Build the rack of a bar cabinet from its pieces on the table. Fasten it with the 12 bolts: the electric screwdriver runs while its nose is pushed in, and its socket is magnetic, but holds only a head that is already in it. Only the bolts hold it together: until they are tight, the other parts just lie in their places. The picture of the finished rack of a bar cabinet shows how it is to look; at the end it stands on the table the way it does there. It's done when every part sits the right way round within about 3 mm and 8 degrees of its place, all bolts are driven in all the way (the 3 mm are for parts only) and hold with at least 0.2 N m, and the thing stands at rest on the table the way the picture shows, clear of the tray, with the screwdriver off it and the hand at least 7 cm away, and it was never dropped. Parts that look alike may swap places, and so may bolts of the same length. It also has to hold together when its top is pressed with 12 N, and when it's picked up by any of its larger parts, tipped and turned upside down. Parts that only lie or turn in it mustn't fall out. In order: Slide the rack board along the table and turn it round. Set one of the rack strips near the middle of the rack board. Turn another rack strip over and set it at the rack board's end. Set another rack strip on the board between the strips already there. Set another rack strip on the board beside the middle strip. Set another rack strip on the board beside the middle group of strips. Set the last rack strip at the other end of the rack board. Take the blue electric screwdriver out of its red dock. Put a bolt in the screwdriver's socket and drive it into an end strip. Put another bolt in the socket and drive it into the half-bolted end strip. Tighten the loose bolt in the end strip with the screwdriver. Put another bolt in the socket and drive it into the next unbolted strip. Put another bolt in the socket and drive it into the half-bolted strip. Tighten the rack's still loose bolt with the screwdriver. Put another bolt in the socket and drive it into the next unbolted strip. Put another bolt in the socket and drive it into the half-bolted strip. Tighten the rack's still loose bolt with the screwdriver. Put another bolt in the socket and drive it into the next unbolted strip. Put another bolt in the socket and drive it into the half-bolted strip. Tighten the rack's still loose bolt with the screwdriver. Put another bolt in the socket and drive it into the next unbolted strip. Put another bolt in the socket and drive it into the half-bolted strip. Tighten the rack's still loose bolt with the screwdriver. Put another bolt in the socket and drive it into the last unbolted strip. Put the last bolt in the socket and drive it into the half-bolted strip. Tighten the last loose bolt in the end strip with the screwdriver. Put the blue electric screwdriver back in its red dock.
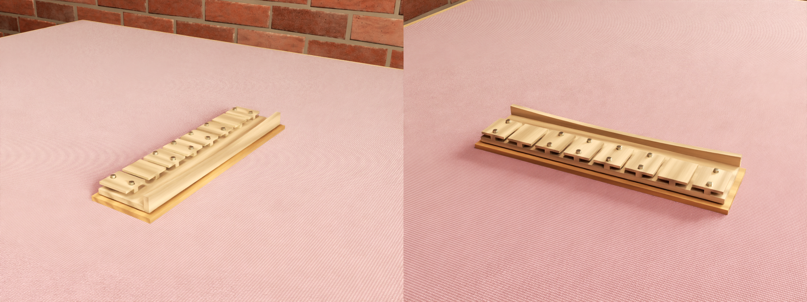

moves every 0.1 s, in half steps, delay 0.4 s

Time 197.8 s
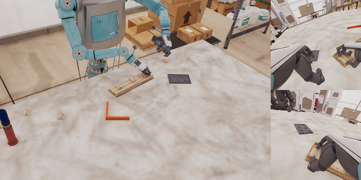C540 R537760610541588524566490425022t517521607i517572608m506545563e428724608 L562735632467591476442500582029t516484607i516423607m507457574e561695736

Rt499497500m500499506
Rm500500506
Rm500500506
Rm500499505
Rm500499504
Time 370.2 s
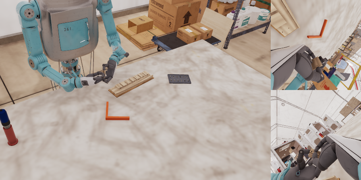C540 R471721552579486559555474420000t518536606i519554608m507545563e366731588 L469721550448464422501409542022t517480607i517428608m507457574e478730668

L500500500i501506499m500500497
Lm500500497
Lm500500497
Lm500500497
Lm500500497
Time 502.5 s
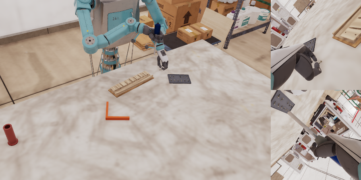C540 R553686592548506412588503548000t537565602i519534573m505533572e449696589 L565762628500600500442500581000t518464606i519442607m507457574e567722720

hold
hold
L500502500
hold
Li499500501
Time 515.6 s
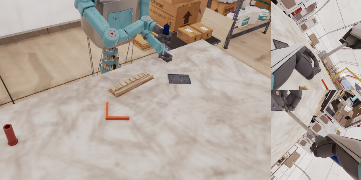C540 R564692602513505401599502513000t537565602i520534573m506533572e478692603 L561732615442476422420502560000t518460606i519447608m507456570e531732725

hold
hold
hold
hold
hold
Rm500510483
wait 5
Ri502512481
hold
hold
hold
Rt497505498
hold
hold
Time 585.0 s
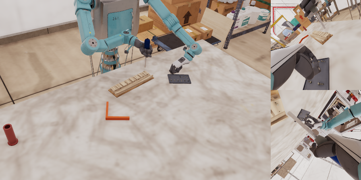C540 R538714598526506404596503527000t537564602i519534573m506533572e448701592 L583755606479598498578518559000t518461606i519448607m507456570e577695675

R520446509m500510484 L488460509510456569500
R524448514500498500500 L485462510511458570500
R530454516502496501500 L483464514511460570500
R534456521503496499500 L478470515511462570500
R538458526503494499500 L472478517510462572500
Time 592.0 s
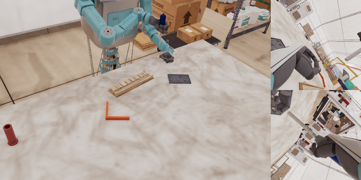C540 R560679610535506407594503535000t537564602i519534573m505533572e473685595 L561732615426476437435502576000t518461606i519448607m507456570e544731722

R524530481501488498500 L500500500500512500500
R527532481503486499500 L500500500500512500500
R523532483502486501500e483500489 L501500498500512500500
R517528486500490500500 L500498500500510500500
R510522490500494500500 L500500500501508498500
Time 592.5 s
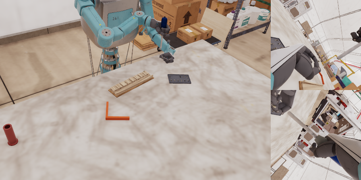C540 R564683607540505408592502540000t537564602i519534573m505533572e471686594 L561732615422476442440502580000t518461606i519448607m507456570e546730722

R504518493502496501500
R500512496 L500500500500502500500
R501510498
R500506500i503513482
hold
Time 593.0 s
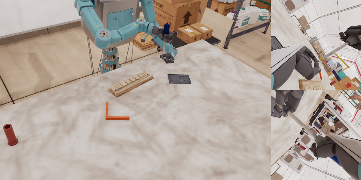C540 R569691604548505412588502548000t537564602i519534573m505533572e467688592 L561732615417476449447502585000t518461606i519448607m507456570e551729719

R499500502
hold
hold
hold
hold
hold
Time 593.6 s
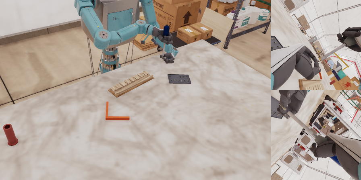C540 R569693603548505413588502548000t537564602i520534573m505533572e466689592 L561732615417476449448502585000t518461606i519448607m507456570e551729719

hold
hold
hold
hold
hold
hold
hold
hold
hold
hold
hold
hold
hold
hold
hold
hold
hold
hold
hold
Ri502513483
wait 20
Ri503513482
hold
hold
hold
hold
hold
hold
hold
hold
hold
hold
hold
hold
hold
hold
hold
hold
hold
hold
hold
L500498500500498500500
L500494500500496500500
L500492500
L501490498500498500500
L501494498500498500500
L500496500
hold
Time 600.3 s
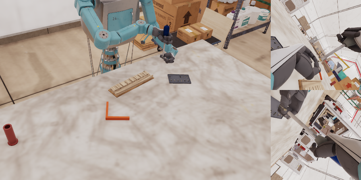C540 R569693603548505413587502548000t537564602i520534573m505533572e466689592 L561731615418476448446502584000t518461606i519448607m507456570e550729719

L500496500
hold
L498496499
hold
L500496500
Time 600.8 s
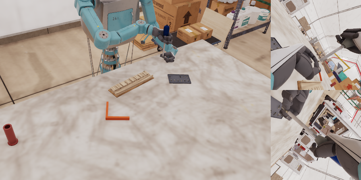C540 R569693603548505413587502548000t537564602i520534573m505533572e466689592 L561730615418476447445502584000t518461606i519448607m507456570e550729720

hold
Ri502513483
L499498502
hold
hold
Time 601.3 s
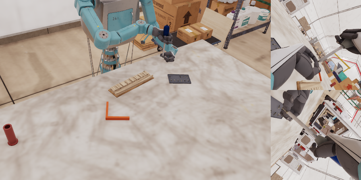C540 R569693603548505413587502548000t537564602i520534573m505533572e466689592 L561729615418476447445502584000t518461606i519448607m507456570e550729720

L500502500
L500506500
L500510500
L500512500
L500512500
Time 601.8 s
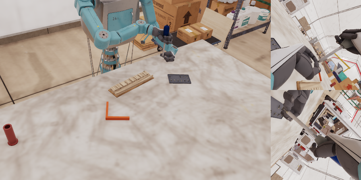C540 R569693603548505413587502548000t537564602i519534573m505533572e466689592 L561729615418476447445502584000t518461606i519448607m507456570e550729721

L500508500
L500506500
L500504500
hold
hold
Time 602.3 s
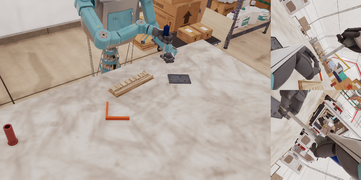C540 R569693603548505413588502548000t537564602i519534573m505533572e466689592 L561731615418476447445502584000t518461606i519448607m507456570e550729720

hold
hold
hold
hold
hold
hold
hold
hold
hold
hold
hold
Ri503513482
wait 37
Ri502513483
hold
hold
hold
hold
hold
hold
hold
hold
hold
Rm500510483
hold
hold
hold
hold
hold
hold
hold
hold
hold
hold
hold
hold
Rm500511484
hold
hold
Ri503513482
hold
R497498498
R492496493
R485492490
R476486482
R468484475
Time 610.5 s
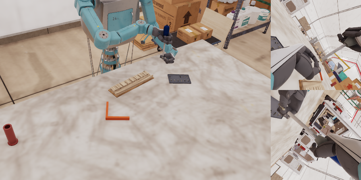C540 R569693603548505413587502548000t537564602i519534573m505533572e466689592 L561732615418476447445502584000t518461606i519448607m507456570e550729719

R461480471e460482473
R460480473
R463480475
R472486480
R480490487
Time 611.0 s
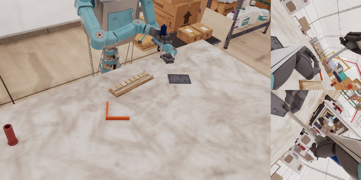C540 R563690599548505413587502549000t537564602i519534573m505533572e461688589 L561732615418476447445502584000t518461606i519448607m507456570e550729719

R488494493
hold
R498498499m501511484
hold
hold
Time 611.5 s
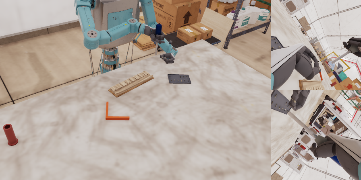C540 R555686594548505413587502549000t537564602i519534573m505533572e452685584 L561732615418476447445502584000t518461606i519448607m507456570e550729719

hold
hold
hold
Rm500511484
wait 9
Rm499511484
hold
hold
Ri502513483
hold
Rm500511484
hold
hold
hold
Rm501511484
hold
hold
hold
hold
hold
hold
hold
hold
Rm500511484
hold
L501500503502502497500
L503500504503506490500
L506502506509512480500
L507504508517518466500e562478516
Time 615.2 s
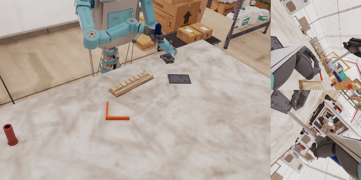C540 R555686593548505413588502548000t537564602i519534573m506533572e451685583 L561732615418476447445502584000t518461606i519448607m507456570e550729719

L507508513522520453500
L507514513523522442500
L506520515525520434500
L504524514525514429500
L501526514525508427500
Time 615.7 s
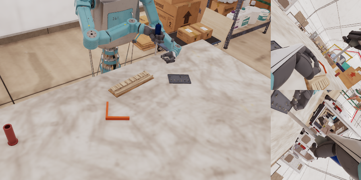C540 R555686593548505413587502548000t537564602i519534573m506533572e451685583 L562734617411497455455503589000t518461606i519448607m507456570e557727721

L498530512525504427500
Ri503513482 L497534514524498428500
L494536515524494428500
L494538515527486430500
L498540512531476435500
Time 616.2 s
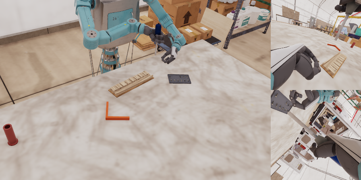C540 R555686593548505413588502548000t537564602i519534573m506533572e451685583 L563743621424559473470505595000t518461606i519448607m507456570e575716727

L501542510531468444500i500501500
L503540506526466453500
L500538504521470466500
L497536505514478478500
L498532503508486486500
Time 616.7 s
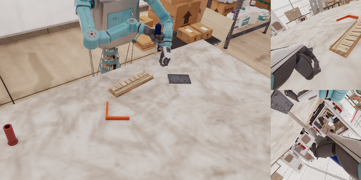C540 R555686593548505413588502548000t537564602i520534573m506533572e451685583 L564754626476596489460500592000t518461606i519448607m507456570e577714727

L499524502
L499516502
L499508502
hold
L499504502
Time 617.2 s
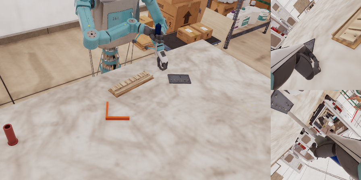C540 R555686593548505413588502548000t537564602i520534573m506533572e451685583 L565763627500600499442500581000t518461606i519448607m507456570e567722719

hold
hold
hold
hold
Rm500511485
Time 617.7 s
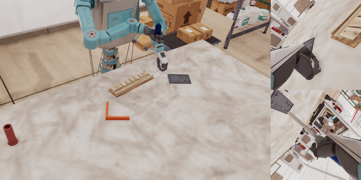C540 R555686593548505413587502548000t537564602i520534573m506533572e451685583 L565765627500600499442500581000t518461606i519448607m507456570e567722719

hold
hold
hold
hold
hold
hold
hold
hold
hold
Rm500511484
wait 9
Rm500510484
Li500499500
Lt500501500
Lt500502500i500498500
Lt500503500i500497500
Lt500503500
Ri502513482 Li499498500
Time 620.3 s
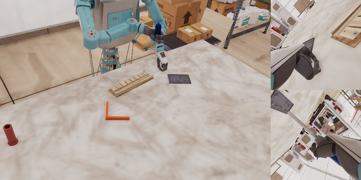C540 R555686593548505413587502548000t537564602i520534573m505533572e451685583 L565765627500600500442500581000t518461606i519448607m507456570e566722719

Lt500501500i499497500m500500502
hold
Li500498501m500500502
Lm500500502
hold
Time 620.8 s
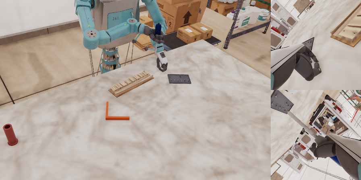C540 R555686593548505413588502548000t537564602i519534573m505533572e451685583 L564765627500600500442500581000t517464606i519445607m507456570e566722719

Rm500510483 L500498500m499500502
L500494500
L502486501
L502476501
L503466504
L504460509
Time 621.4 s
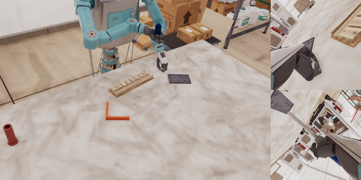C540 R555686593548505413588502548000t537564602i519534573m505533572e451685583 L564765627500600500442500581000t517464606i519442608m506456574e566722719

L507464513
L507472513
L506482510
Ri503513483 L506494506
L503500504
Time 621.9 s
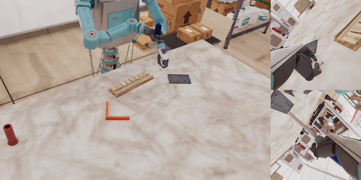C540 R555686593548505413587502548000t537564602i519534573m505533572e451685583 L565757629500600500442500581000t517464606i519442608m506456574e568721719

Rm500511484
hold
hold
hold
hold
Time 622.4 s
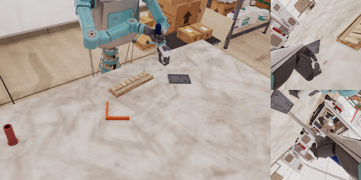C540 R555686593548505413587502548000t537564602i519534573m505533572e451685583 L567754631500600500442500581000t517464606i519442608m506456574e570720721

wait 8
L499504497
L497512496500498500500
L497522494500496500500
L495530493500494500500
Rm501511484 L495534493
L495534493500496500500
L498528495
L497520496500498500500
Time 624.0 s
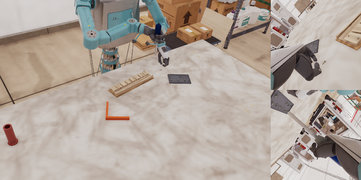C540 R555686593548505413588502548000t537564602i519534573m505533572e451685583 L566756630500600500441500581000t517464606i519442608m506456574e569721720

L498512499
Rm500511484 L500508500
Ri502513483
L501504503
Li499499500
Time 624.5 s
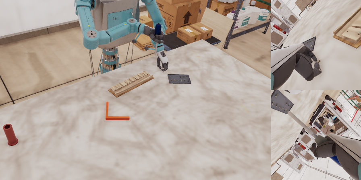C540 R555686593548505413588502548000t537564602i520534573m506533572e451685583 L565764628500600500438500579000t517464606i519442608m506456574e565723719

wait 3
Li499499501
Rm500511484
Lt500499500i500500501
Lt500496500i500504501
hold
Li500505500
L499504502t500497501i501505500
hold
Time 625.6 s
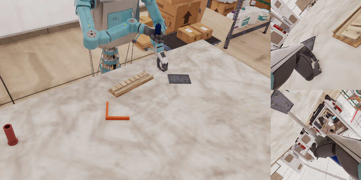C540 R555686593548505413588502548000t537564602i519534573m506533572e451685583 L565765628500600500438500579000t518464606i518442607m506456574e565723719

Lt500497500
Lt500500498i500501499
Lt500498497i500503498m500500497
hold
Lt501497499m501500497
